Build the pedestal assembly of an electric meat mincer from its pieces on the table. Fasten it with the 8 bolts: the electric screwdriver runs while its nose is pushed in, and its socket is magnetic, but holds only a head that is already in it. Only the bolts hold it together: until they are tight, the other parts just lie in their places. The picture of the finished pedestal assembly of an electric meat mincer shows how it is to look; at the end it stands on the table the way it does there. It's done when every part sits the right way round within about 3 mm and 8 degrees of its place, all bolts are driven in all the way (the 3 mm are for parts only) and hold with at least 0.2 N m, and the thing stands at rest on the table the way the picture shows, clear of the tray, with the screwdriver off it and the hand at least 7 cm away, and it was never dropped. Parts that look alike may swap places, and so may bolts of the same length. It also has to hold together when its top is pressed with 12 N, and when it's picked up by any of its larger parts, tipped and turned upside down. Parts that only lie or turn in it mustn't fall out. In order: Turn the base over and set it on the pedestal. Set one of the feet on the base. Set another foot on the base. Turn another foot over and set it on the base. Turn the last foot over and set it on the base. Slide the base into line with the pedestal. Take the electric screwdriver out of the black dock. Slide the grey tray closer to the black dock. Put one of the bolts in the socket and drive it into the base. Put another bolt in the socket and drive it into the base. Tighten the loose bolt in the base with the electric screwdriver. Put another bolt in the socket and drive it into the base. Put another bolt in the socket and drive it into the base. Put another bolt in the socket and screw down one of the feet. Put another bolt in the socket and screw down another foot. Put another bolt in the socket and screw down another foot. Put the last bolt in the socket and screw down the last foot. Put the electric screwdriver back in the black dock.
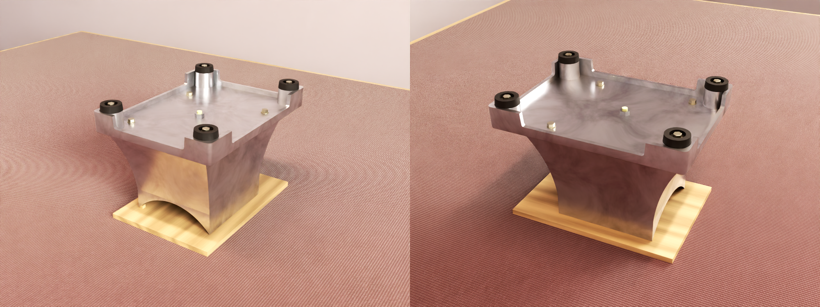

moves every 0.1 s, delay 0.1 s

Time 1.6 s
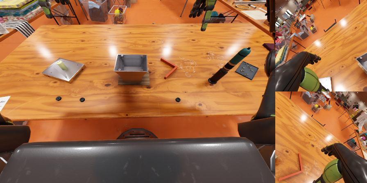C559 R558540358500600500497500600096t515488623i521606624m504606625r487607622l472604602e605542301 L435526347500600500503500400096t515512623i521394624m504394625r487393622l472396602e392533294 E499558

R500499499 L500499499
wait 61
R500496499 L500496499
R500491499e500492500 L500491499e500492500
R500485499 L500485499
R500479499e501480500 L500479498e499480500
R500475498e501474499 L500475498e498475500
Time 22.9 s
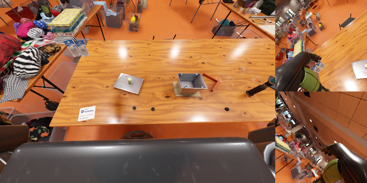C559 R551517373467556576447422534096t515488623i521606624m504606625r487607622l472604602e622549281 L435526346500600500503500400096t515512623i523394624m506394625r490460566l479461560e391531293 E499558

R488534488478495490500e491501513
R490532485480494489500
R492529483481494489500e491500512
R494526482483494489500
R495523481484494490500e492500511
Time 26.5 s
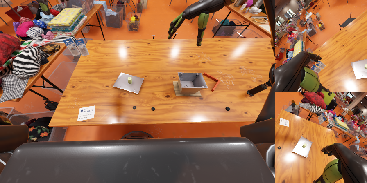C559 R546552346500600500412500547096t515488623i521606624m504606625r487607622l472604602e611548295 L436525347500600500503500400096t515512623i523394624m506394625r490460566l479461560e391530293 E499558

L511525504500503500500e491503492
L513532506500504500500e491505492
L516537508500505499500
L517541510500505499500
L517542511501505500500
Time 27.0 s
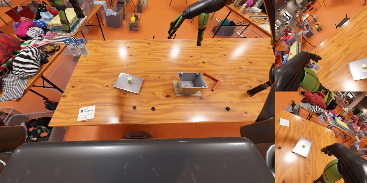C559 R546551346500600500412500547096t515488623i521606624m504606625r487607622l472604602e611548295 L442540350500600500496500400096t515512623i523394624m506394625r490460566l479461560e388533290 E499558

L517542510501505500500
L516543509500504500500
L516543507500504500500
L516541506500505500500
L516540507500505499500
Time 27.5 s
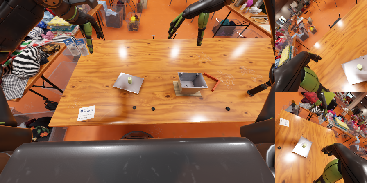C559 R546551346500600500412500547096t515488623i521606624m504606625r487607622l472604602e611548295 L451564356499600500488500401096t515512623i523394624m506394625r490460566l479461560e388545293 E499558

L516541508501505499500t500498501i500502501m500502500
L516541508501505500500t500496501i500504501
L517540507500505500500t500491502i500507502m500504501r500499498l500499498
L518539507500504500500t500481504i500513502m500511501r500500497l501500497
L519539508501504500500t500472503i500516501m500516500r500500497l501500497
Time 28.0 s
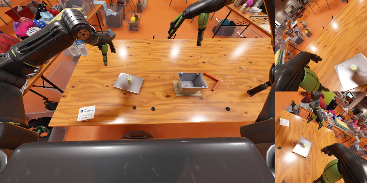C559 R546551346500600500412500547096t515488623i521606624m504606625r487607622l472604602e611548295 L460586360500600500478500402094t515507624i523399626m506396626r490460565l479461559e392556296 E499558

L517537508501504500500t501475502i500513501m500513500r500500497l501500497e511516506
L514533506500504499500t501479498i500511499m500511499r500500497
L511530504500503499500t501490497r500500497l500500498
L509528503501503500500t501490496i499508499m500507499l500500498
L507521503t500497498i500504499l500500499
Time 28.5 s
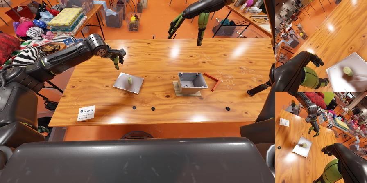C559 R546551346500600500412500547096t515488623i521606624m504606625r487607622l472604602e611547295 L469606365500600499471499404040t516473626i523420626m506416625r490460561l479461555e397565299 E499558

L505514502500502500500t499508500i500499500m500501500r500500502l500500502
L503507500t498518501i501495500m500498501r500499505l500501503
Lt499517500i501494499
Lr500499503l500500502
Li500498500r500500502
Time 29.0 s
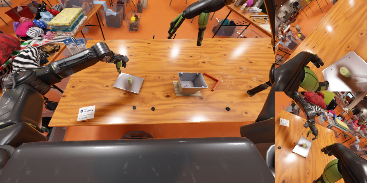C559 R546551346500600500412500547096t515488623i521606624m504606625r487607622l472604602e611547295 L471614366500600500468500405050t515484625i523419626m506418626r490460564l479461556e400569299 E499558

Ll500500502
hold
Li500501500l500500502
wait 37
Lt500501500
L502502498
L507506497i500499500
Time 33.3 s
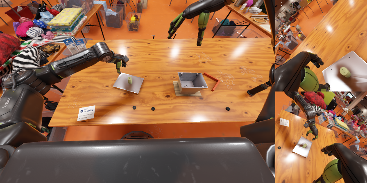C559 R546551346500600500412500547096t515488623i521606624m504606625r487607622l472604602e611547295 L471613366500600500468500405056t515489624i524418625m506418626r491460566l478461560e400569299 E499558

L512512495t500501500m500499499
L516517493
L519523491t500501500i500499500m500499500
L520527491501499500500e514514503
L516529492
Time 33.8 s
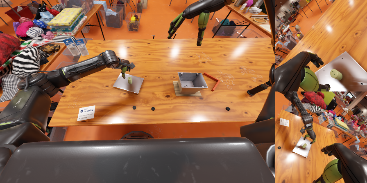C559 R546551346500600500412500547096t515488623i521606624m504606625r487607622l472604602e611547295 L478621363500600500468500405057t515490624i524417625m506417625r491460566l478461560e404574301 E499558

L509528494t500499500i500501500m500501500
L503526496
L501522498
L501517499
L500513499
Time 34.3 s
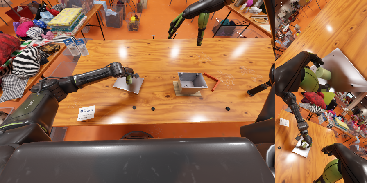C559 R546551346500600500412500547096t515488623i521606624m504606625r487607622l472604602e611548295 L484637361500600500469500405057t515489624i524417625m506417625r491460566l478461560e408581300 E499558

L499509499
L499507499
L499504499
hold
hold
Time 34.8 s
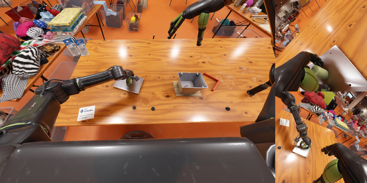C559 R546551346500600500412500547096t515488623i521606624m504606625r487607622l472604602e611548295 L484642361500600500469500405056t515489624i524417625m506417625r491460566l478461560e409584299 E499558

Lt500495500i500505500m500505500
hold
Lt500499500i500501500m500501500
Lt500492500i500503500m500503499r500500499l501500499
Lt501486498i500507499m500507498r500500497l501500497
Lt501479496i499511498m500511497
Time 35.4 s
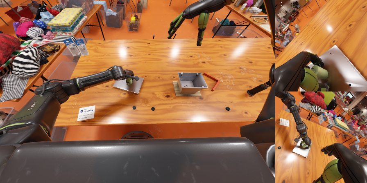C559 R546551346500600500412500547096t515488623i521606624m504606625r487607622l472604602e611548295 L484642361500600500469500405048t515484624i524421625m506421625r491460566l479461560e409584299 E499558

Lt501479495i499512498m500512498r499500497l501500497
Lt501483495i499510498m500510498r499500497l501499497
L499498501t501488497i500506499m500506499r500500497
Lm500506499r500499497l500500498
Lt501484495i499507499m500507498r500499497l500500498
